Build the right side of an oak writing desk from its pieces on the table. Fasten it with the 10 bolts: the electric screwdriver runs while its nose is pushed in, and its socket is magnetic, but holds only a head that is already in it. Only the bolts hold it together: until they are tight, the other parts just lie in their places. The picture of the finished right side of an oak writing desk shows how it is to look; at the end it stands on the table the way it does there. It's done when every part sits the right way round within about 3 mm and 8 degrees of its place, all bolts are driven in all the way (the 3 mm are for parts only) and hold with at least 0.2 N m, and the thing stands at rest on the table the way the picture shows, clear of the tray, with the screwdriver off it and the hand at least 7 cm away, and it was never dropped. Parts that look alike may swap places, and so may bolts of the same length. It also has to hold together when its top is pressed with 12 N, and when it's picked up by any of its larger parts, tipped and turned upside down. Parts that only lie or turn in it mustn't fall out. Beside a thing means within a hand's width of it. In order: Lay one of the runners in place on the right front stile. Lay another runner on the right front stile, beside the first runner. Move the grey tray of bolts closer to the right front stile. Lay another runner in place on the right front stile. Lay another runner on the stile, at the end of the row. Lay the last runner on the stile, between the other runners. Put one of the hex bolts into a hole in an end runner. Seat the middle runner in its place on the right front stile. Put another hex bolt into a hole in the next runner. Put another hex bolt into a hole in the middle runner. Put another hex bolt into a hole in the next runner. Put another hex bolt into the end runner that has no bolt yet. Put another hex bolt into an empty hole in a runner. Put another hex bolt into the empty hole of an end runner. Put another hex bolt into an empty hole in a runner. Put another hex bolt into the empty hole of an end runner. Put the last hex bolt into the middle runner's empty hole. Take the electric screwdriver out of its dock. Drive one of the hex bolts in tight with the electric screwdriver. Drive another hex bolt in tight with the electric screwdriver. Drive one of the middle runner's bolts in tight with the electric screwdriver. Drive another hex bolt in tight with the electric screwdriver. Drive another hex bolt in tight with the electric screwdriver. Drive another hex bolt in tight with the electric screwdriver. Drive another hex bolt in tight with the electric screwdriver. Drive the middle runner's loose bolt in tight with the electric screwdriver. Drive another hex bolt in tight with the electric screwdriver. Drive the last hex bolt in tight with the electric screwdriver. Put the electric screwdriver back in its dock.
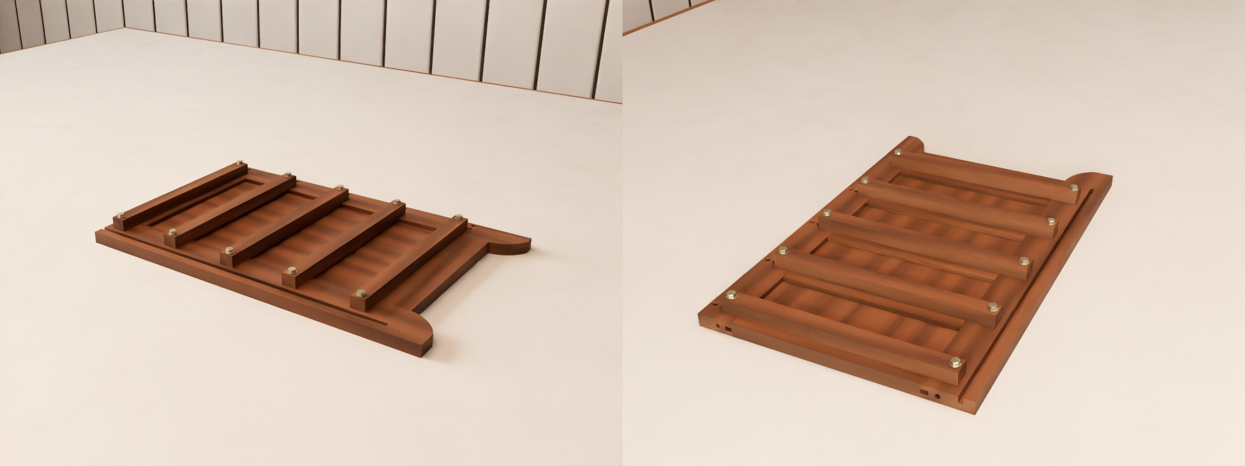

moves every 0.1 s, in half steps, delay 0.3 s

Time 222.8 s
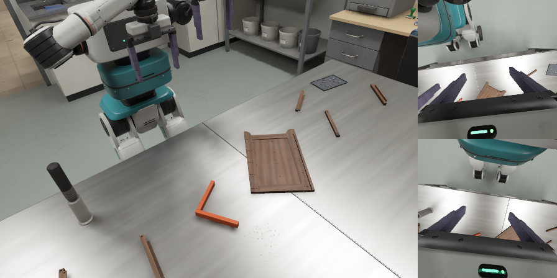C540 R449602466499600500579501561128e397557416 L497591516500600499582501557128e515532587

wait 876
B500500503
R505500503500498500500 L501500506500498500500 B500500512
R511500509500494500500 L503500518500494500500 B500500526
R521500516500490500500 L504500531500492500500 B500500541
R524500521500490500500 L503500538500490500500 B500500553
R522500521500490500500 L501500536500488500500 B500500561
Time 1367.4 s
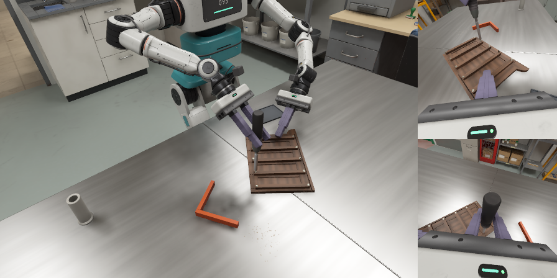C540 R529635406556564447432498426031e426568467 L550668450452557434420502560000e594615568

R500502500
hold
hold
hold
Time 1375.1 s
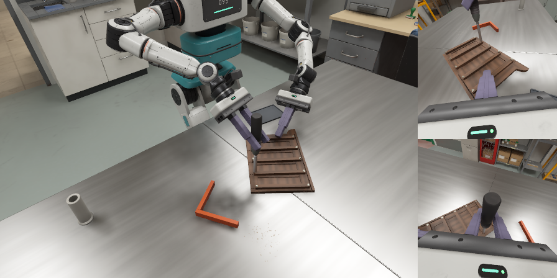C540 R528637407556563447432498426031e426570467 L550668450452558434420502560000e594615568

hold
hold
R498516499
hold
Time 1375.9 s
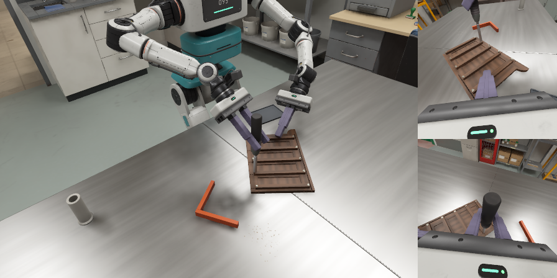C540 R528637407556563447432498426031e426570467 L550668450452558434420502560000e594615568

hold
hold
R498516499
hold
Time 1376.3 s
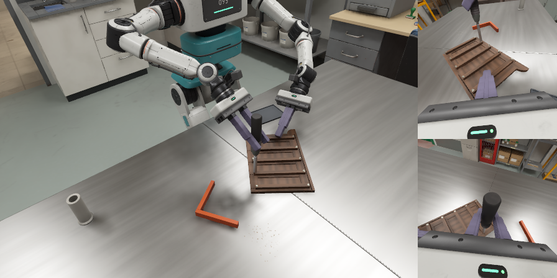C540 R528638407556563447432498426031e426570467 L550668450452558434420502560000e594615568

R498516499
hold
R498516499
hold
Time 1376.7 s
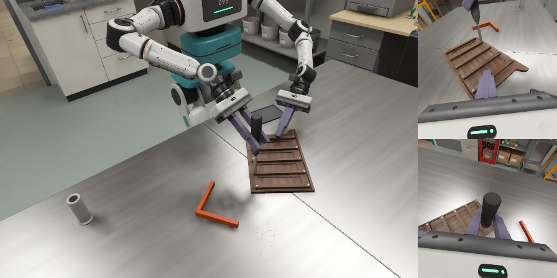C540 R528638407556563447432498426031e426570467 L550668450452558434420502560000e594615568

R498516499
hold
hold
hold
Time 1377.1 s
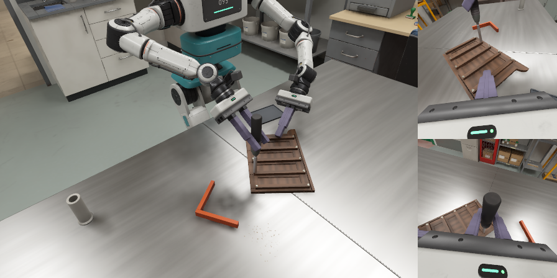C540 R528638407556563447432498426031e426571467 L550668450452558434420502560000e594615568

R498516499
hold
hold
hold
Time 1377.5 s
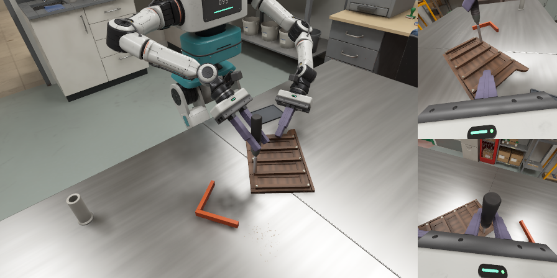C540 R528638407556563447432498426031e426571467 L550668450452558434420502560000e594615568

hold
hold
hold
hold
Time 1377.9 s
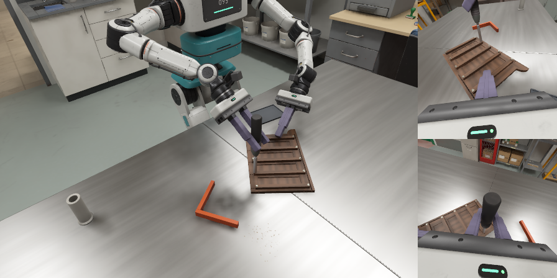C540 R528638407556563447433498426031e426571467 L550668450452558434420502560000e594615568

R498514499502502501500
hold
hold
hold
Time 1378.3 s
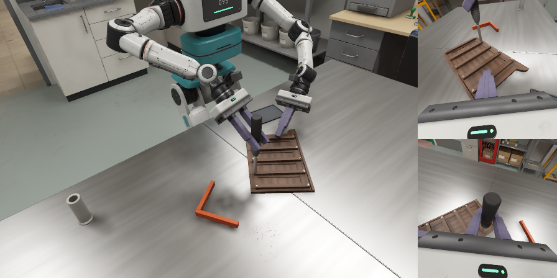C540 R528638407556563447432498426031e426571467 L550668450452558434420502560000e594615568

hold
hold
hold
hold
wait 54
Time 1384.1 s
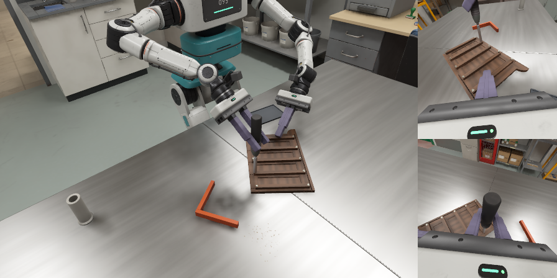C540 R528638407556563447432498427031e426571467 L550668450452558434420502560000e594615568

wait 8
R498506499
R498492499e502486501
R498478499
R500464500
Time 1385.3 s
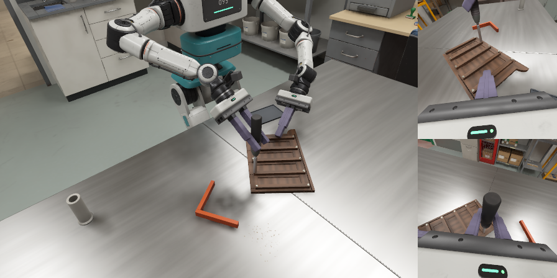C540 R528638407556563447432498427031e426571467 L550668450452558434420502560000e594615568

R502460513
R502472532
R503484544
R503494549
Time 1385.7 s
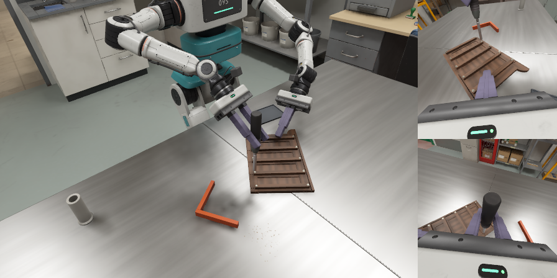C540 R528634407556564447432498427031e425568467 L550668450452558434420502560000e594616568

R503506544
R502514534e497502501
R502518520
R503516507
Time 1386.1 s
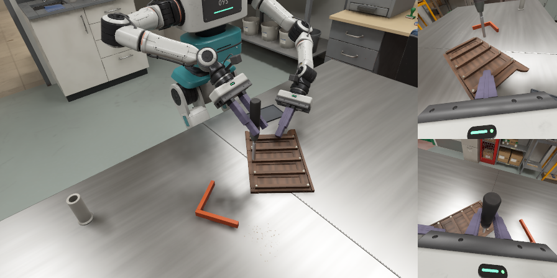C540 R528630416556564447432498427031e422567468 L550668450452558434420502560000e594616568

R502514501
hold
hold
hold
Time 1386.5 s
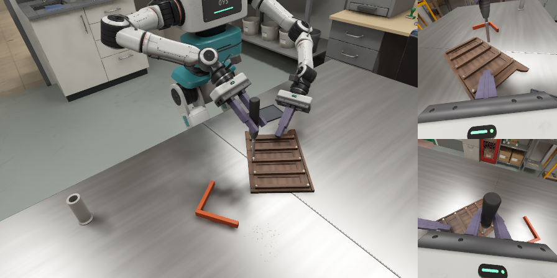C540 R528633421556564447432498427031e422568468 L550668450452558434420502559000e594615568

hold
hold
hold
hold
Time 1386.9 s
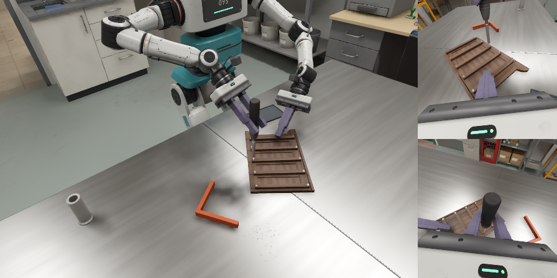C540 R528634421556564447432498427031e422568468 L550668450452558434420502559000e594615568

hold
hold
hold
hold
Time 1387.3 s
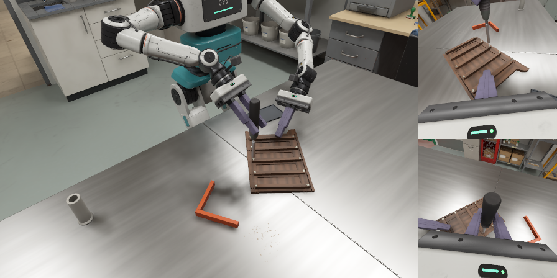C540 R528634421556564447432498427031e422568468 L550668450452558434420502559000e594615568

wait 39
R502502501
R502504501
R502504501
R502504501
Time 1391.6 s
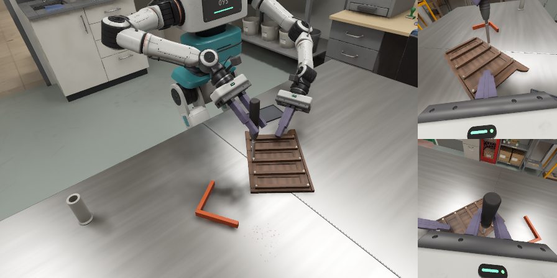C540 R528634421556564447432498427031e422568468 L550668450452557434420502559000e594615568

R502504501
R500506500
R500506500
hold
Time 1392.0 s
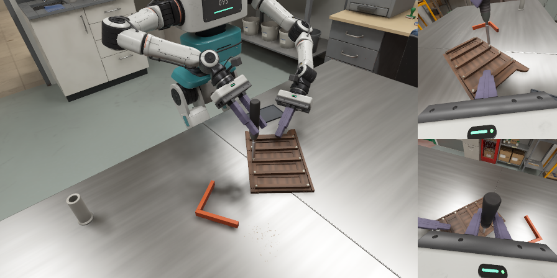C540 R529635421556564447432498427031e422569468 L550668450452557434420502559000e594615568

R500504500
hold
hold
hold
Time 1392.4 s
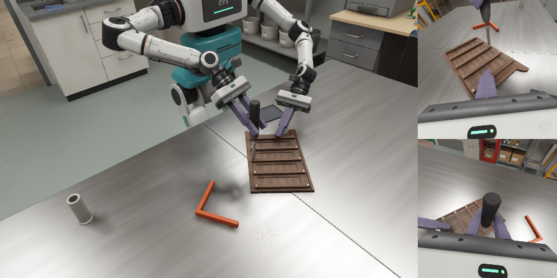C540 R529635421556564447432498427031e422569468 L550668450452557434420502559000e594615568

hold
hold
hold
hold
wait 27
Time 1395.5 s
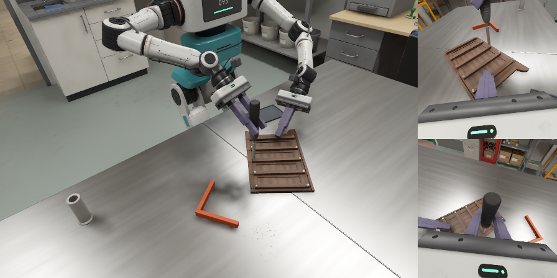C540 R528635421556564447432498427031e422570468 L550668450452557434420502559000e594616568

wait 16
R499506497
R499508497
R499510497
R498512499
R498512499
R498512499
R498514499
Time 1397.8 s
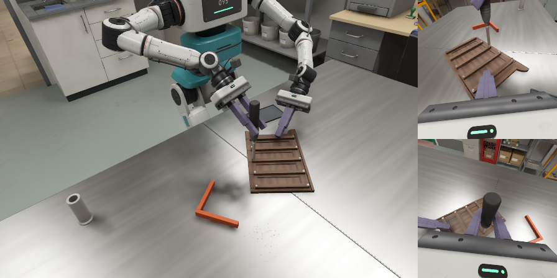C540 R528636421556564447432498427031e422570468 L550668450452557434420502559000e594616568

R498516499
R498516499
R498514499
R498516499
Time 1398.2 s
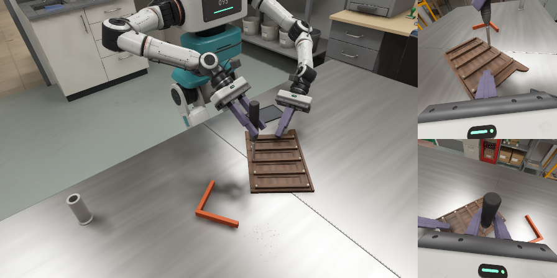C540 R528637422556563447432498427031e422571468 L550668450452557434420502559000e594616568

hold
hold
hold
R498514499
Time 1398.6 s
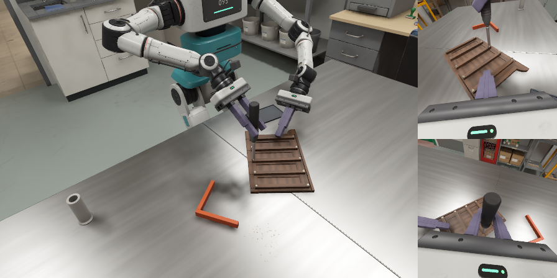C540 R528637422556563446432498426031e422571468 L550668450452558434420502559000e594616568

hold
hold
R498514499
hold
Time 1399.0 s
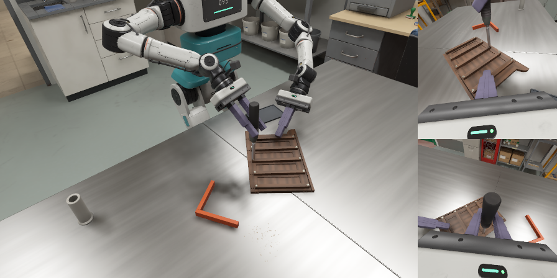C540 R528637422556563446432498426031e422571468 L550668450452558434420502559000e594616568

hold
R498514499
hold
R498516499
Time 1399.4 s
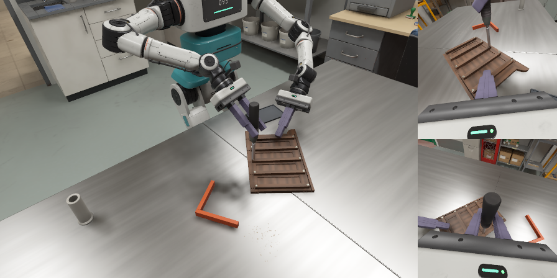C540 R528637422556563446432498427031e422571468 L550668450452558434420502559000e594616568

hold
hold
hold
hold
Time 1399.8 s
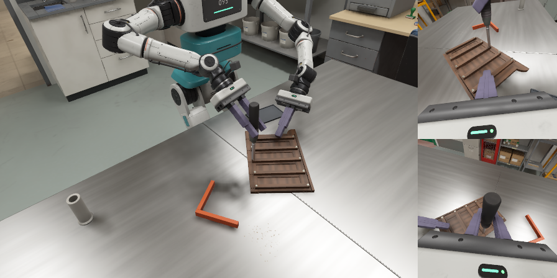C540 R528637422556563446432498427031e422571468 L550668450452558434420502559000e594616568

hold
R500516500
hold
R498514499
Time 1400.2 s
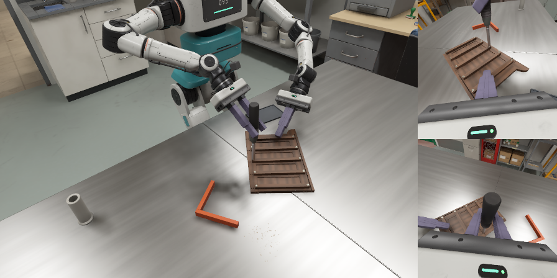C540 R528637422556563446432498427031e422571468 L550668450452558434420502559000e594616568

hold
R498514499
hold
hold
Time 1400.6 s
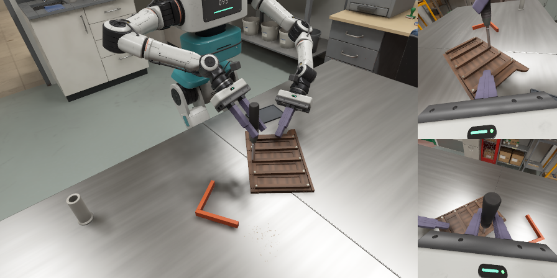C540 R528638422556563446432498427031e422571468 L550668450452558434420502559000e594616568

R498514499
hold
R498516499
hold
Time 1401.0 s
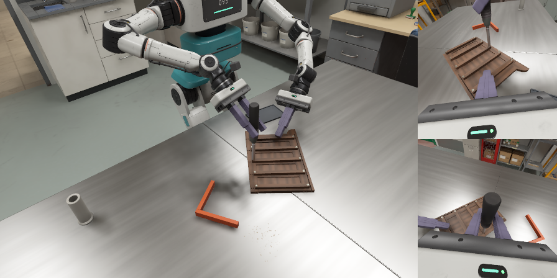C540 R528638422556563446432498427031e422571468 L550668450452558434420502560000e594616568

R499514497
hold
R500514500
hold
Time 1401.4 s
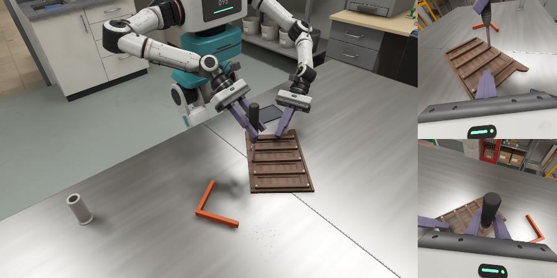C540 R528638422556563446432498427031e422572468 L550668450452558434420502559000e594616568

R498514499
hold
hold
R498514499
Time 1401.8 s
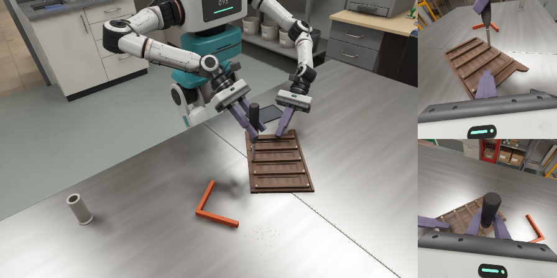C540 R528638422556563446432498427031e422572468 L550668450452558434420502560000e594616568

hold
hold
hold
hold
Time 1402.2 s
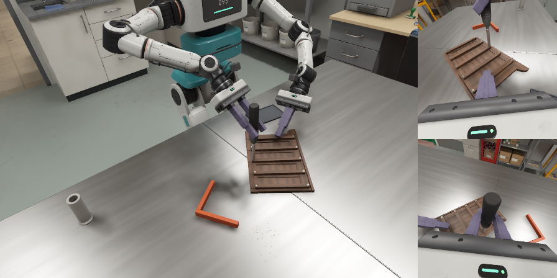C540 R528638422556563446432498427031e422572468 L550668450452558434420502560000e594616568

R498514499
hold
hold
hold
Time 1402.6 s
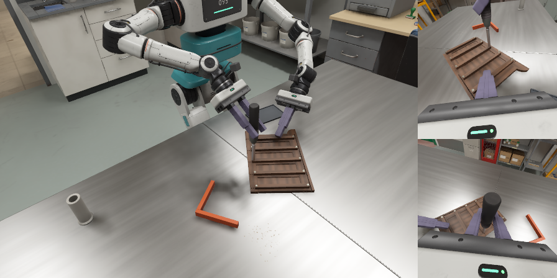C540 R528638422556563447432498426031e422572468 L550668450452558434420502560000e594616568

hold
hold
hold
hold
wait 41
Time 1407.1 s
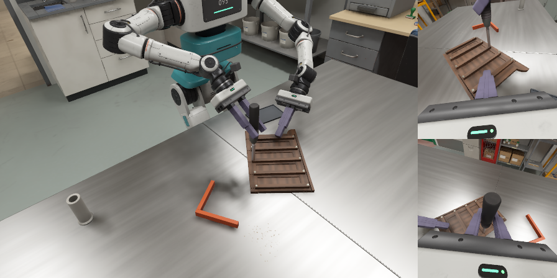C540 R528638422556563446432498427031e422572468 L550668450452558434420502560000e594616568

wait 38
R498508499
R498494499 L501524506
R498480499e498480503 L501526506
R498468499 L501526506
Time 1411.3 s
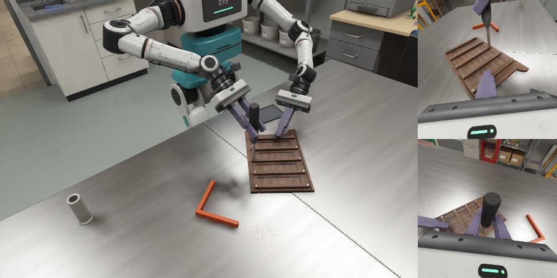C540 R528638422556563446432498427031e422572468 L550668450452558434420502560000e594616568

R500456507502498501500
R505466526500490500500
R506482544500484500500
R506494551500482500500
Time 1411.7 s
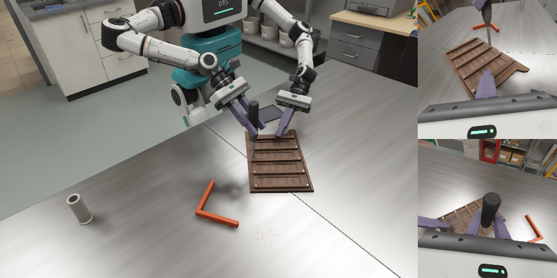C540 R528635422556564447432499427031e421569468 L550668450452557433420502559000e594616568

R505504548500484500500
R505512538500486500500e492500502
R504518524500490500500
R503518511
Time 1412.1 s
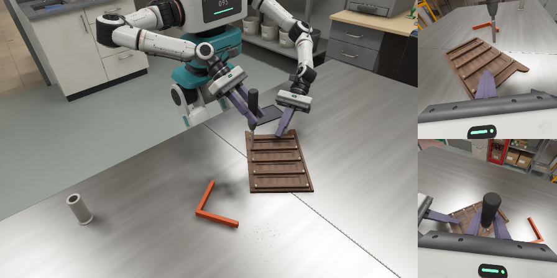C540 R529630432561564454441498419031e416568470 L550668450452557433420502559000e594616568

R502516504
hold
hold
hold
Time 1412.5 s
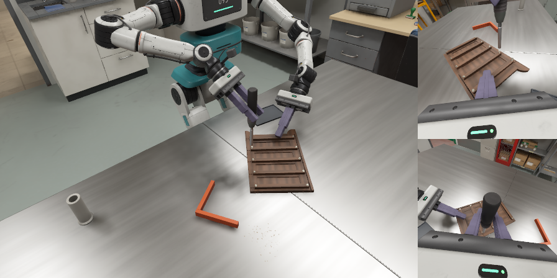C540 R529633436564564457446498416031e416568470 L550668450452557433420502559000e593615568

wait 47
R500504500
R502506501
R503508499
R501506498
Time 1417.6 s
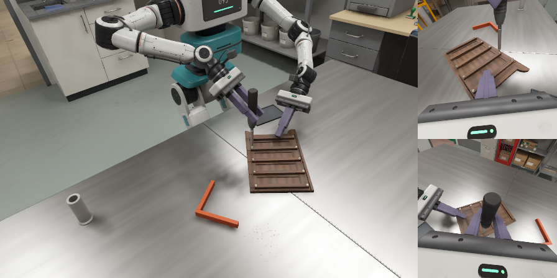C540 R529634437564564457446498416031e416569470 L550668450452557433420502560000e593615568

R501506498
R500504500
hold
hold
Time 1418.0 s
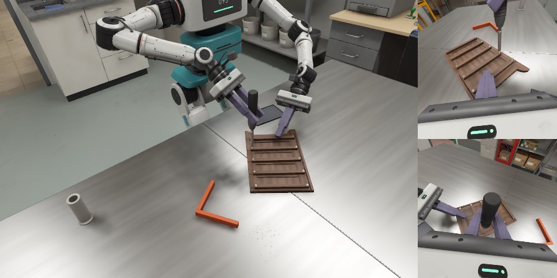C540 R529635437564564457446498416031e417569470 L550668450452557433420502560000e593615568

hold
hold
hold
hold
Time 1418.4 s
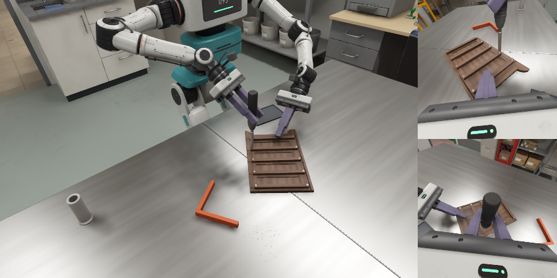C540 R529636437564564457446498416031e417570470 L550668450452557433420502560000e593615568

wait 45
R500502500
R500506500
R500508500
R500510500
R500512500
R500512500
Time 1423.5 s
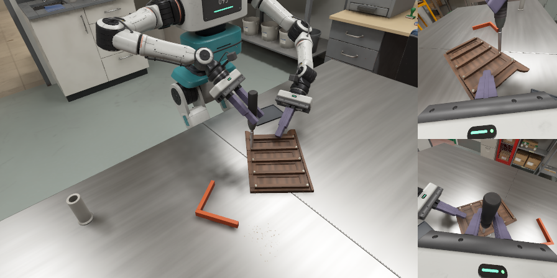C540 R529636437564564457446498416031e417570470 L550668450452557433420502560000e593615568

R500514500
R497514501
R498514499
R498518499
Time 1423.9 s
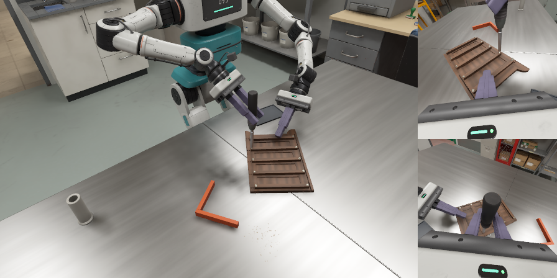C540 R529636437564564457446498416031e417571470 L550668450452557433420502559000e593615568

hold
hold
hold
R498516499
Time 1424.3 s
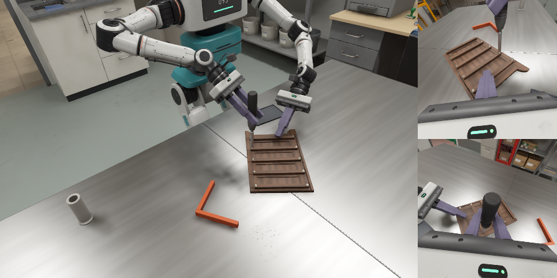C540 R529637437564563457446498416031e416571470 L550668450452557433420502559000e593615568

hold
hold
hold
R498516499
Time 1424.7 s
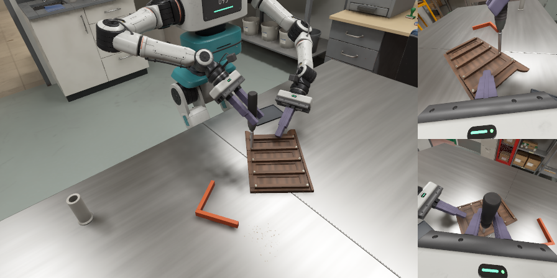C540 R529637437564563457446498416031e416571470 L550668450452557433420502559000e593615568

hold
R498516499
hold
R498516499
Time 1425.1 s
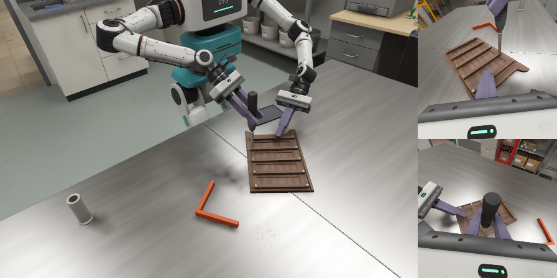C540 R529637437564563457446498416031e416571470 L550668450452557433420502559000e593615568

hold
hold
hold
R498516499
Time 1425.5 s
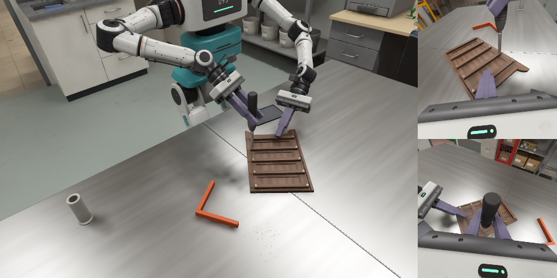C540 R529637437564563457446498416031e416571470 L550668450452557433420502559000e593615568

hold
hold
R498516499
hold
